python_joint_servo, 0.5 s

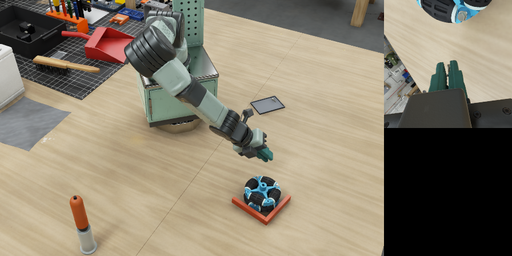R joints 22 65 42 125 -36 -7 60, 364 209 84, 6 67 -74, -42 -66 -62, 8. Camera 1254 -290 1082, -72 20 -66, 27 96 0
arm.servo_j([0.391, 1.140, 0.736, 2.188, -0.629, -0.125, 1.045])
arm.gripper.move(0.008)

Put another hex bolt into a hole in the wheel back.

arm.servo_j([0.704, 1.239, 0.875, 2.135, -0.438, 0.126, 1.225])
arm.gripper.move(0.005)
